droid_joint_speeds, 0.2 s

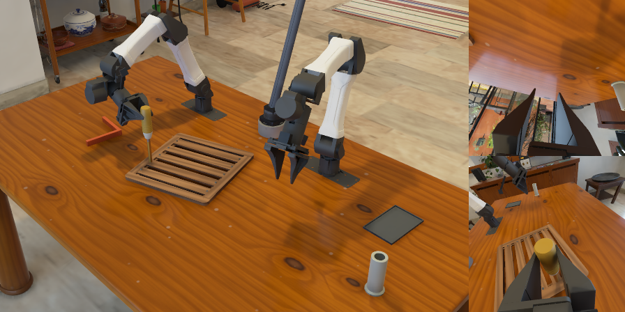R joints 0 22 95 58 23 95, 438 -126 190, 3 92 -39, 100 -3 0, 31. L joints -13 -18 118 45 91 1, 347 366 148, 56 14 -81, -24 97 0, 40. Camera 1321 1198 1026, -58 -61 -54, -72 69 -2

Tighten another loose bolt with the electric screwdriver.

[0.00, 0.03, 0.00, 0.00, -0.01, -0.02, 0.72, 0.00, 0.00, 0.00, 0.00, 0.00, 0.00, 0.46]
